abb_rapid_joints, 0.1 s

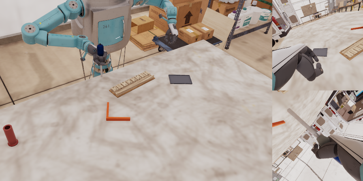R joints 63 77 -80 142 -32 -60 13, 514 -291 274, 87 -49 0, 49 87 4, 0, tips 35 63 103, 20 36 69, 5 35 69. L joints -26 67 32 137 69 -56 43, 392 306 162, 0 -41 -91, -100 -1 0, 0, tips 18 -36 106, 18 -58 107, 7 -43 74. Torso joints 257. Base. Camera 1550 -841 1060, -61 47 -64, 57 82 6
T_ROB_R: MoveAbsJ [63.2,76.6,-80.1,142.4,-32.2,-60.3,12.6], vmax, fine, tool0;
T_ROB_R: g_MoveTo 0.0;
T_ROB_R: Set_thumb [35.4,63.1,102.9];
T_ROB_R: Set_index [19.9,36.5,69.4];
T_ROB_R: Set_middle [5.2,35.1,69.1];
T_ROB_L: MoveAbsJ [-25.9,67.0,31.8,137.2,69.1,-56.5,42.6], vmax, fine, tool0;
T_ROB_L: g_MoveTo 0.0;
T_ROB_L: Set_thumb [17.7,-36.0,106.3];
T_ROB_L: Set_index [18.3,-58.4,107.5];
T_ROB_L: Set_middle [6.6,-43.4,74.1];
Set_torso [257.5];
Set_base [0.0,0.0,0.0];

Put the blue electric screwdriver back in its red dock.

T_ROB_R: MoveAbsJ [63.3,77.0,-80.0,142.4,-31.7,-60.0,12.9], vmax, fine, tool0;
T_ROB_R: Set_thumb [34.5,65.6,102.0];
T_ROB_R: Set_index [21.4,47.1,55.7];
T_ROB_R: Set_middle [6.2,44.1,57.1];
T_ROB_L: MoveAbsJ [-25.8,67.1,31.7,137.3,68.8,-56.5,42.9], vmax, fine, tool0;
T_ROB_L: g_MoveTo 0.3;
T_ROB_L: Set_thumb [17.8,-36.0,106.3];
T_ROB_L: Set_index [18.2,-58.3,107.4];
T_ROB_L: Set_middle [6.5,-43.4,73.8];
Set_base [-0.9,-48.7,0.0];
